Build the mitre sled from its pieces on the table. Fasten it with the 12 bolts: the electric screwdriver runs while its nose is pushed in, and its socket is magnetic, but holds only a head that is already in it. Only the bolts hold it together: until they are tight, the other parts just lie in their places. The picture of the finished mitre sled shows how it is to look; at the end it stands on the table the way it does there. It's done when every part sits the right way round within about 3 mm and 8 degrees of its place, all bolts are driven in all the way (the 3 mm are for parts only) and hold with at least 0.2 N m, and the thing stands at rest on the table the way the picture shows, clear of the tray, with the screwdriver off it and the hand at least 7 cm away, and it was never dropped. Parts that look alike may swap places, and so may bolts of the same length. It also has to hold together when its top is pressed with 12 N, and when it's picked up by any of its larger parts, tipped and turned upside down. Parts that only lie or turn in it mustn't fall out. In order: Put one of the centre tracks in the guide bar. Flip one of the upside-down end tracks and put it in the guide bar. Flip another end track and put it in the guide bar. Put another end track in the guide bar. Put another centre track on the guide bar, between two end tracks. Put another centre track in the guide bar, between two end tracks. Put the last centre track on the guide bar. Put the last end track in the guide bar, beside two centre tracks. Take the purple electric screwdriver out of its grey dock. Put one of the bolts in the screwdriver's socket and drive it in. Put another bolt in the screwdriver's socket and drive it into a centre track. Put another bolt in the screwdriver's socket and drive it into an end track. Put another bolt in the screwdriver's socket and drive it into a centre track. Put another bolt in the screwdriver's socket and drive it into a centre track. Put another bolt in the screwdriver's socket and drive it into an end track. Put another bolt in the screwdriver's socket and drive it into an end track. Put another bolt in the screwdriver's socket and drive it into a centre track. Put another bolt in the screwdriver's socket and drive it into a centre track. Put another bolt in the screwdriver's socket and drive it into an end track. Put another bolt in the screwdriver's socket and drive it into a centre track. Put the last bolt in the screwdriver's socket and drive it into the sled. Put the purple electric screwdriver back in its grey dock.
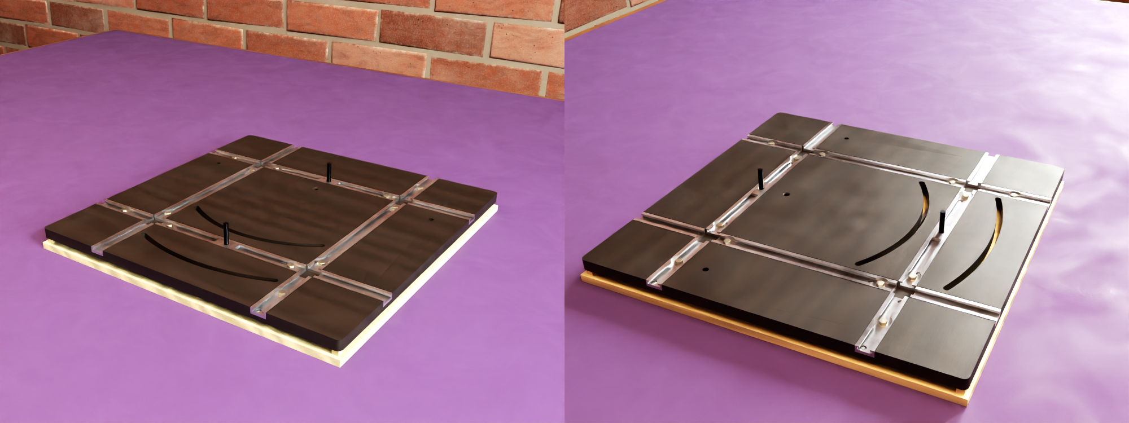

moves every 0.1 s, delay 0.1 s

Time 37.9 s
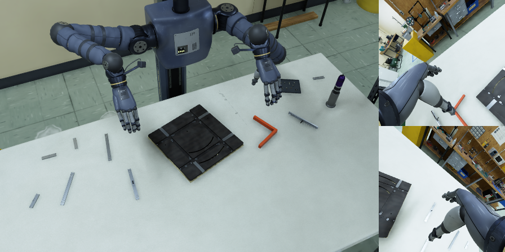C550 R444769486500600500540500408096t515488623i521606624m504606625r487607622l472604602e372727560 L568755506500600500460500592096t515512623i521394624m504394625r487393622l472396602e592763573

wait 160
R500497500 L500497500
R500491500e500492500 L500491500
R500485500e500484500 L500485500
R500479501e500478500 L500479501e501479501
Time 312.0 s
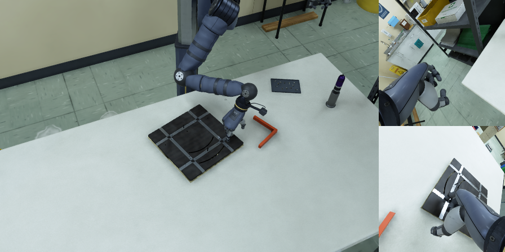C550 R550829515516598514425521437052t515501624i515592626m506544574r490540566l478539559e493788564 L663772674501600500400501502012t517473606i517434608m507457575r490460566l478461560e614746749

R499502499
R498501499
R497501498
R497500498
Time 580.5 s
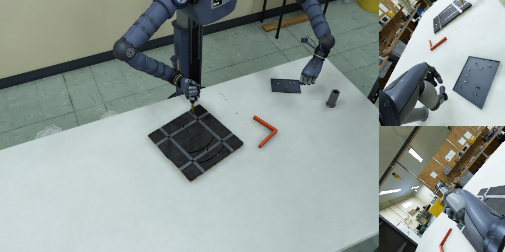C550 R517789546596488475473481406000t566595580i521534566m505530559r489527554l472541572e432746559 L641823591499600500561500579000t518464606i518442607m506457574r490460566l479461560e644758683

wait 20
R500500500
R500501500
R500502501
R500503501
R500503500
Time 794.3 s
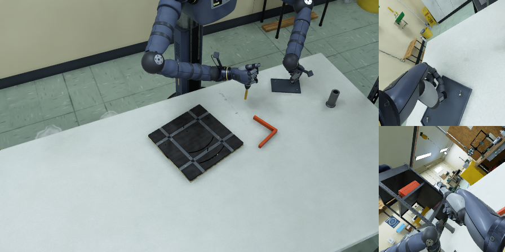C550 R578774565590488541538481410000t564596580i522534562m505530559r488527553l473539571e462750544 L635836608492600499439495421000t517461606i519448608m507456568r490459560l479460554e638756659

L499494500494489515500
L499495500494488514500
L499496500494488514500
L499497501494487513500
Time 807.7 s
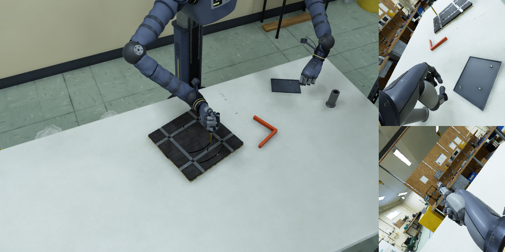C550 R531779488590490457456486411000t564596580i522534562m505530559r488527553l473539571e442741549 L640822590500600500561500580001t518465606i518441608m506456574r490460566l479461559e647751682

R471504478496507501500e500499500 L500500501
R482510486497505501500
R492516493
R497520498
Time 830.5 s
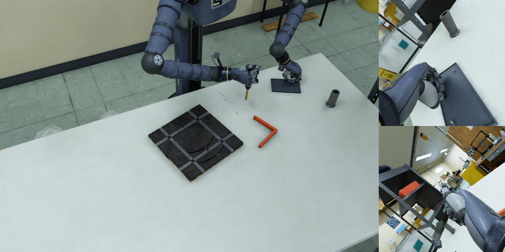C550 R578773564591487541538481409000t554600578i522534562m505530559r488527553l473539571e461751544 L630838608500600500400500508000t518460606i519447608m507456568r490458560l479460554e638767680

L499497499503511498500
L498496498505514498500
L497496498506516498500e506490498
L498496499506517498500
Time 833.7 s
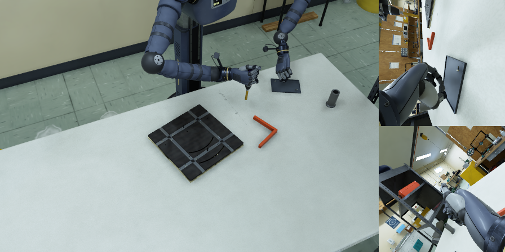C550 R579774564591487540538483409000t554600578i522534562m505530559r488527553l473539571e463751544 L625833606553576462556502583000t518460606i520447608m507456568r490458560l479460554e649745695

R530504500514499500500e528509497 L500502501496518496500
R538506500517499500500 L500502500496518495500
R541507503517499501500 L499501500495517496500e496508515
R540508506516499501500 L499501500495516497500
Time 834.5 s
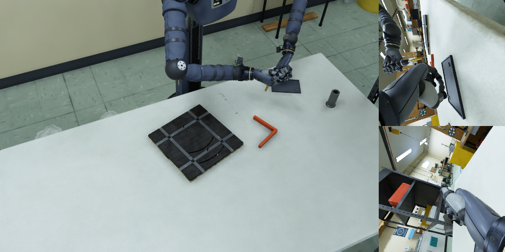C550 R605778567589472535541517410000t554600578i522534562m505530559r488527553l473539571e487761546 L624834605538565435586501551000t518460606i520448607m507456568r490458560l479460554e645751707

R513503502504500500500 L499499499498505499500
R513502503504500501500e514503502 L499500501498505500500
R513502505504500501500 L500500501498505500500
R522504508505500500500 L500501500497508499500
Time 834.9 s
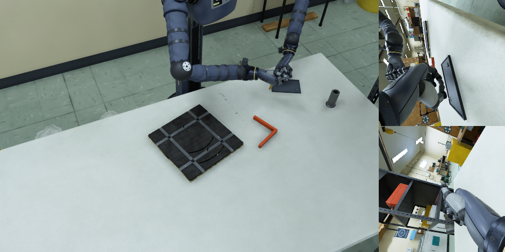C550 R611779568589469534541522412000t554600578i522534562m505530559r488527553l473539571e492763547 L624834605534563430590502544000t518460606i520448607m507456568r490458560l479460554e648747702

R536508514507500500500e536510513 L499501500496513499500
R545510520508499501500 L501502500495517498500
R545509524506499501500 L502503500494518498500e503490475
R537509524504500501500 L501503500494517499500
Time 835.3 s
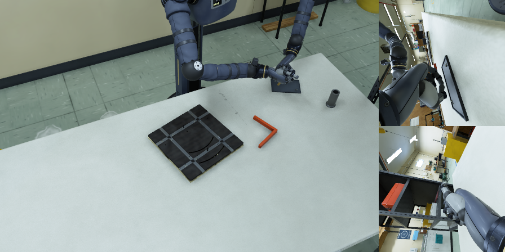C550 R627783575588466532542531415000t554600578i522534562m505530559r488527553l473539571e509768555 L624834605520557420597502525000t518460606i520448607m507456568r490458560l479460554e650741691

R525509520503501501500 L500502501495517499500
R513512515 L500501500496515498500
R505513511e510506510 L500500499497510498500
R501512508 L500501500499505499500
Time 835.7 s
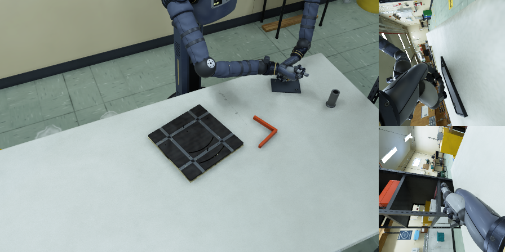C550 R636787583589465530542533416000t554600578i522534562m505530559r488527553l473539571e517772562 L624835605501551414600501502000t518460606i520448607m507456568r490458560l479460554e650740684

R500508506
R499504504
hold
hold
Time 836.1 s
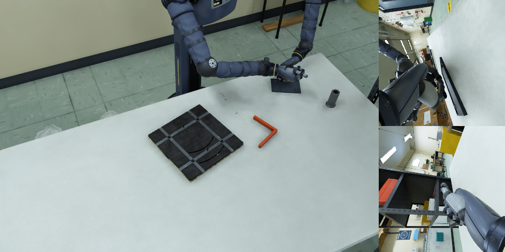C550 R636791585589465530542534416000t554600578i522534562m505530559r488527553l473539571e518773564 L624835605499551414600500499000t518460606i520448607m507456568r490458560l479460554e650740683

R500499499501500500500
hold
hold
hold
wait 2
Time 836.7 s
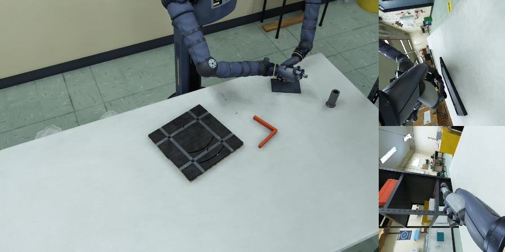C550 R636791585589464530542534416000t554600578i522534562m505530559r488527553l473539571e518773564 L623835605499551414600500499000t518460606i520448607m507456568r490458560l479460554e650740683

L499499500
hold
L500500500
hold
Lt500497499i500504498
L499499500t501495498i501505497m500500498r499500498l500500499
L500498500499500500500m500500497l500499498
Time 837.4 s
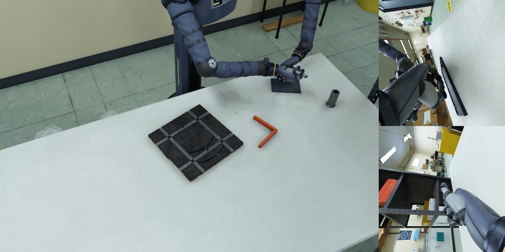C550 R636790585589464530542534416000t554600578i522534562m505530559r488527553l473539571e518773564 L623835605499551414600500499000t517460606i519448608m507456567r490458560l479460554e650740683

L501497499r500499497
L501497499m500499497l500499498
L500497498r500499498
L499497498
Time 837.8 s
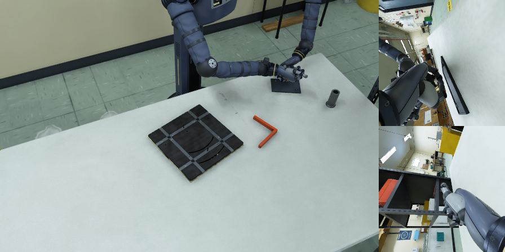C550 R636790585589464530542534416000t554600578i522534562m505530559r488527553l473539571e518773564 L624834604500550413600500500000t518460606i520448608m507455563r490457557l478458552e650739683

L499498497l500500499
L499499497
L500499497r500500499
R500500501 L500500498
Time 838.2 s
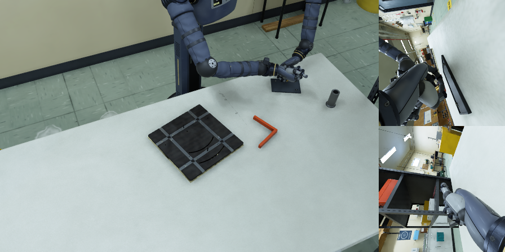C550 R636790585589465530542534416000t554600578i522534562m505530559r488527553l473539571e518773564 L624833603500550413600500500000t518460606i520448608m507455563r490457556l478458551e650739682

L500500498
L500500498
L499500498
hold
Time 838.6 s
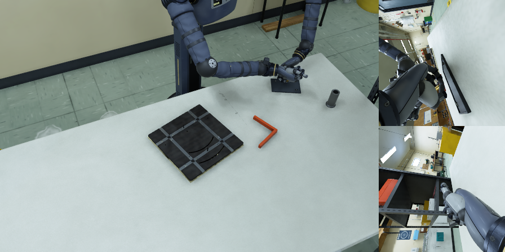C550 R636790585589465530542534416000t554600578i522534562m505530559r488527553l473539571e518773564 L624834602500550413600500500000t518460606i520448608m507455563r490457556l478458551e650740682

hold
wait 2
R500499501501500500500
Li500506496
L500499500502500500500t500494497i500507495
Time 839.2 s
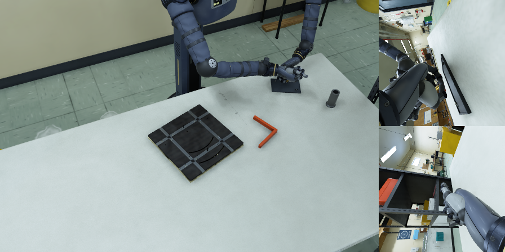C550 R636790585588465531542533416000t554600578i522534562m505530559r488527553l473539571e518773564 L624834602499550413600500500000t518460606i520448608m507455563r490457556l478458551e650740682

L500499500505500500500
R499500500 L500498500508500500500
L500497500511500500500
L500497500513500500500
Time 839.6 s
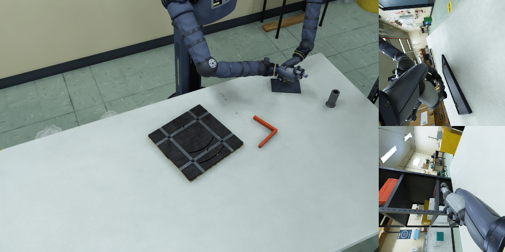C550 R636790585588465530542534416000t554600578i522534562m505530559r488527553l473539571e518773564 L624834603499557418600500499000t518460606i519448607m507455563r490457556l478458551e651735678

L500497500514500500500e500483486
L500498501511500499500
L501498501507500499500e500494496
hold
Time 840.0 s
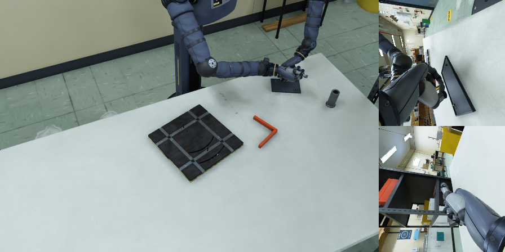C550 R636790585588464530542534416000t554600578i522534562m505530559r488527553l473539571e518773564 L623833603500570429600500499000t518460606i519448607m507455563r490457556l478458551e651730674

hold
L499498499497500501500
L499496497493500501500
L499495497491500500500
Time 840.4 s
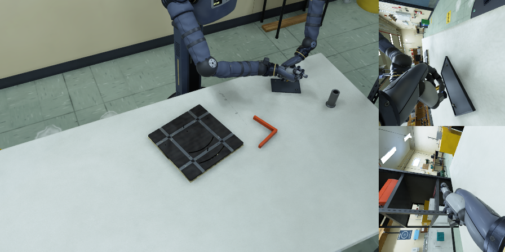C550 R636790585588464530542534416000t554600578i522534562m505530559r489527553l473539571e518773564 L624833603499569428600501499000t518460606i519448608m507455563r490457556l478458551e651731677

L500495497491500500500
L500495497493500500500
L500495497495500500500
L500495497497500500500
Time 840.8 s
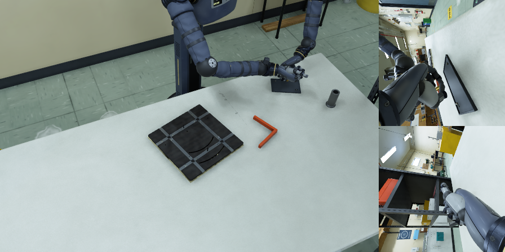C550 R637790585589465530542534416000t554600578i522534562m506530559r489527553l473539571e518772563 L624832602499561421600500499000t519460606i519448608m507455563r490457556l478458551e651734681

hold
Lt500493496i501505498
L499498497
L499499498
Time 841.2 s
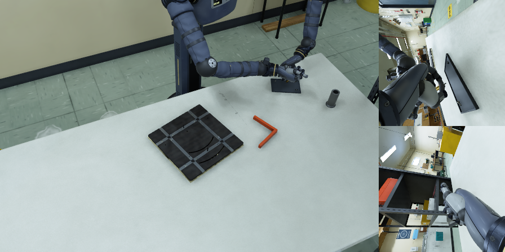C550 R636791585589466531542533416000t554600578i522534562m505530559r488527553l473539571e517773563 L624831602499559420600500499000t520459606i520449606m507455563r490457556l478458551e651734681

Ri500502499
Lt499495497i500504498r500500501l500500501
R501498501 L499502501t498500499i499499500m500501505r500501504l500500503
L499503501t498505500i499493501m500502508r500502508l501502506
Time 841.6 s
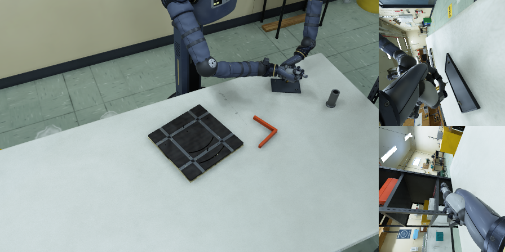C550 R636791585588465531542533416000t554600578i522534562m505530559r488527553l473539571e517773564 L624831602499560420600500499000t519459606i519449607m507455564r490458557l478458552e651734681

L500505502t499507501i499491501m500501506r500501506l501502507
L500506503t499507501i499492501m500500503
L500507505t500505501i499494501m500500502r500500502l501501503
L499507505r500500502l500500501
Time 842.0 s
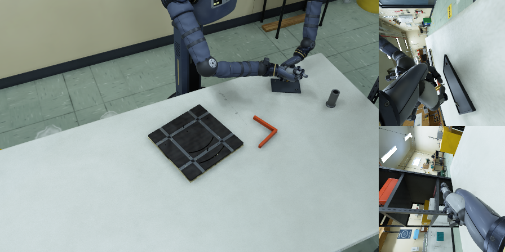C550 R636790585588464530542534416000t554600578i522534562m505530559r488527553l473539571e518773564 L624833603499560420600500499003t518466606i518440608m507457570r490459563l479461559e651736681

L499507505t500500501i500500501m500500502l500500501
L500506504t500499500i500501500m500500502r500501501
L500505504i500502500m500500502r500501501
Lm499500502
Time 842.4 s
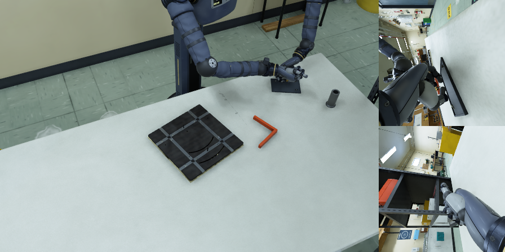C550 R636790585588464530542534416000t554600578i522534562m505530559r488527553l473539571e518773564 L624836605499560420600500499003t518466607i518440608m507457573r490460565l478461560e650738682

hold
L500500500
hold
hold
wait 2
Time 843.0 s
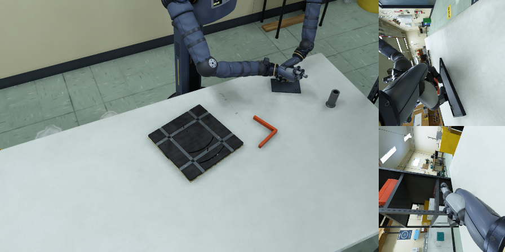C550 R636790585588464530542534416000t554600578i522534562m505530559r488527553l473539571e518773564 L624836605499560420600500499002t518466606i518440608m506457574r490460566l479461560e650738682

R500496498 L500498503t500498499i500503499
R499492495 L500495506500499500500t500496497i501505497m500500497r500500498l500500498
R494488487499501501500 L500493507501496501500t501493496i502508496r500500497l501500497
R486487479497503502500e486490481 L500491505501493502500t500501501i500499501m500499501r500500501l501500500
R476488471495505503500 L501491501502489503500m500500502r500500502
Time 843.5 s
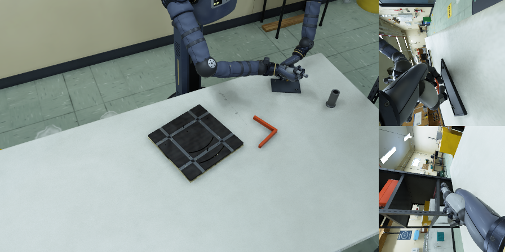C550 R635787581589465529541533415000t554600578i522534562m505530559r488527553l473539571e514770559 L624834607502560420600501503000t518461604i520446605m506457571r490460564l479461557e651736686

R469491466493507505500 L503491497504485504500l500500502
R465493462492508505500e467487479 L504490495505483504500m500500501
R463495463492508505500 L504490494505483504500
R463495462492508504500e466486483 L504490493506483504500
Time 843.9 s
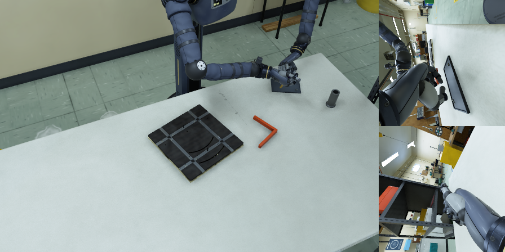C550 R621784566594474523529526408000t554600578i522534562m505530559r488527553l473539571e500765550 L626830606516565426596506526001t518465606i519442608m506457574r490460566l479461559e651735693

R463495461492509504500 L505489491508484504500
R463495461492509504500e467486488 L506489490509485504500
R463495462492509504500 L507490489509485505500
R462495462492509503500e468486493 L507491489510486505500
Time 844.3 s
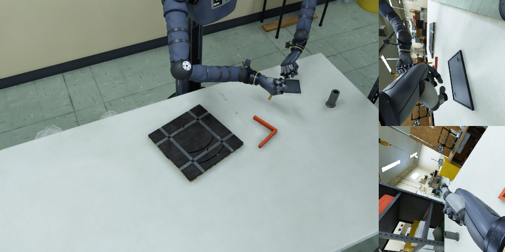C550 R605782548598482513515516403000t554600578i522534562m505530559r488527553l473539571e485759545 L629826602528575440587507549001t518465606i519441608m506457574r490460566l479461559e651735696

R462495463492509503500 L507491489511487505500
R462495463492509503500 L507491488512488505500
R462496463492509503500e471487498 L508492488513489505500e503480475
R462495462492509502500 L508492488515491505500e502472466
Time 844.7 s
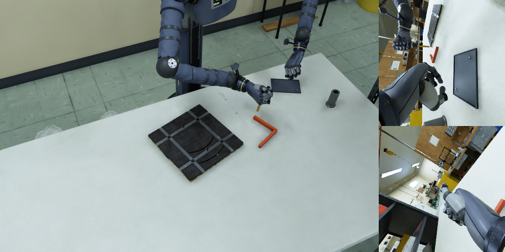C550 R589781531599488501501504400000t554600578i522534562m505530559r488527553l473539571e471754543 L632823598531586460575504566001t518465606i519441608m506457574r490460566l479461559e652730689

R462495462492509502500e475488500 L509493488516492504500
R462496463492509502500 L509494489517493502500e497482470
R462495464492509501500 L508494489516495502500
R461498466493509501500e481492504 L506498492513496505500
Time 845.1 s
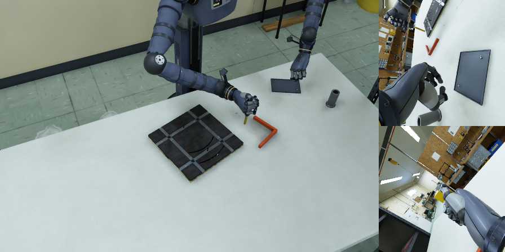C550 R572779514599489489488492401000t554600578i522535562m505530559r488527553l473539571e460749544 L636821594529594485568491573001t518465606i519441608m506457574r490460566l479461559e651722676

R463497467493509501500 L507496492509496509500
R470505474494507501500 L507498494506495513500
R481512482496505501500 L507499495503494516500
R491516490498503500500 L507501496501494515500
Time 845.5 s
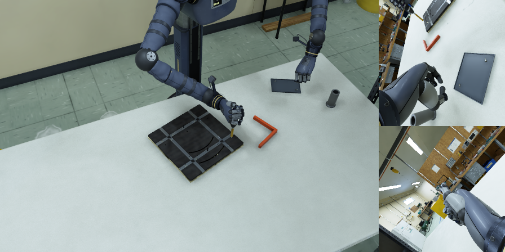C550 R558780501597489479477483404000t554600578i522535562m505530559r488527553l473539571e455748545 L638820591515599498564492576001t518465606i519441608m506457574r490460566l479461559e651729676

R498519497 L506505497501496512500
R500516500 L503507499501498507500
R500510500 L500506500
L499503500500499500500
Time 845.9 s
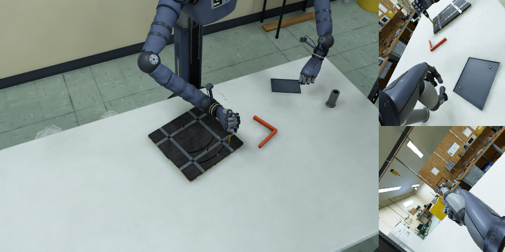C550 R557787499597488478476482405000t554600578i522535562m505530559r488527553l473539571e458752546 L640822590500600500561500579001t518465606i519441608m506457574r490460566l479461559e650735675

hold
R500499501
L501500501
hold
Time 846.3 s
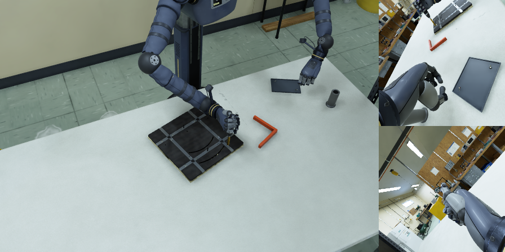C550 R557788499597488477475482405000t554600578i522535562m505530559r488527553l473539571e458752546 L640823590500600500560500580001t518465606i519441608m506457574r490460566l479461559e650735675

R500499500500500501500
Re502497498
hold
hold
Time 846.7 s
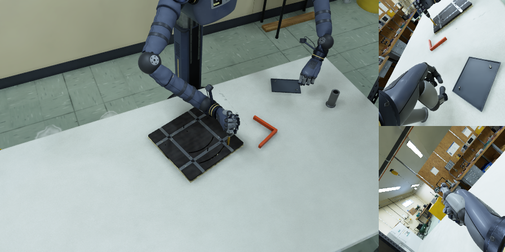C550 R557788499597488477475481405000t554600578i522535562m505530559r488527553l473539571e459751545 L640823590500600500560500580001t518465606i519441608m506457574r490460566l479461559e650735675

R500500501
hold
hold
hold
hold
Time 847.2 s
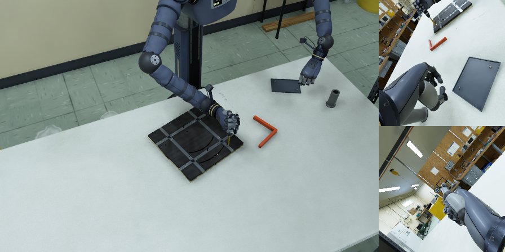C550 R557788499597488477476482405000t554600578i522535562m505530559r488527553l473539571e459751545 L640823590500600500560500580001t518465606i519441608m506457574r490460566l479461559e650735675

hold
hold
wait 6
R500500500
R500501500
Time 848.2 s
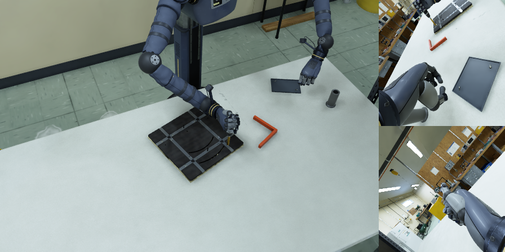C550 R557788499597488477475481405000t554600578i522535562m505530559r488527553l473539571e459751545 L640823590500600500560500580001t518465606i519441608m506457574r490460566l479461559e650735675

R500502500
R500502500
R500502500
R500502500
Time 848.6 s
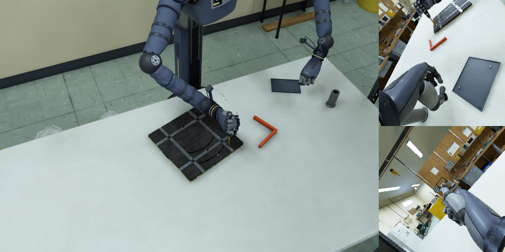C550 R557789499597488477476482405000t554600578i522535562m505530559r488527553l473539571e459752545 L640823590500600500560500580001t518465606i519441608m506457574r490460566l479461559e650735675

R500502500
R499501500
hold
hold
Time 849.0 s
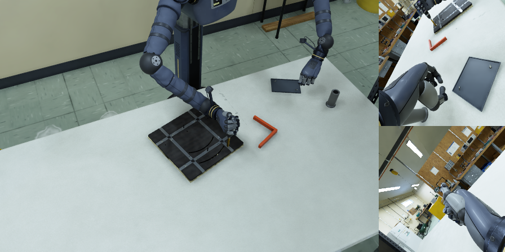C550 R556790499597488477476482405000t554600578i522535562m505530559r488527553l473539571e459753545 L640823590500600500560500580001t518465606i519441608m506457574r490460566l479461559e650735675

R500500501
hold
hold
R500499500
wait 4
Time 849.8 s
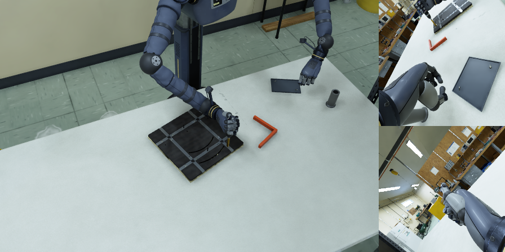C550 R556790499597488477476482405000t554600578i522535562m505530559r488527553l473539571e459753545 L640823590500600500560500580001t518465606i519441608m506457574r490460566l479461559e650735675

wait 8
R500500500
R500502500
R501503500
R501503500
R500504501
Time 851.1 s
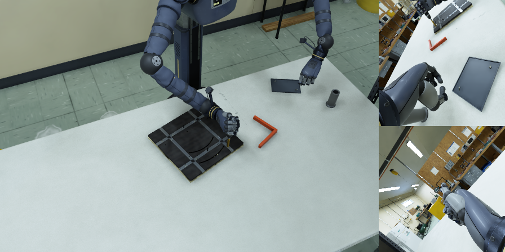C550 R557791499597488477475481405000t554600578i522535562m505530559r489527553l473539571e460753546 L640823590500600500560500580001t518465606i519441608m506457574r490460566l479461559e650735675

R500505501
R501505500
hold
R500505500
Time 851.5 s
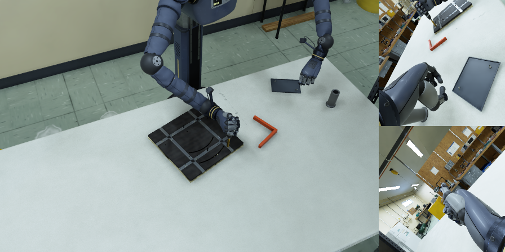C550 R557791499597489477476481405000t554600578i522535562m506530559r489527553l473539571e460753546 L640823590500600500560500580001t518465606i519441608m506457574r490460566l479461559e650735675

hold
hold
R500504501 L500500499
hold
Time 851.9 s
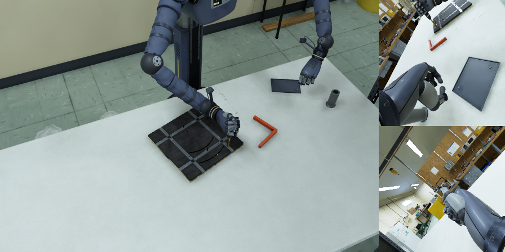C550 R557792499597489477476481405000t554600578i522535562m506530559r489527553l473539571e460753546 L640823590500600500560500580001t518465606i519441608m506457574r490460566l479461559e650735675

hold
R500505501
hold
hold
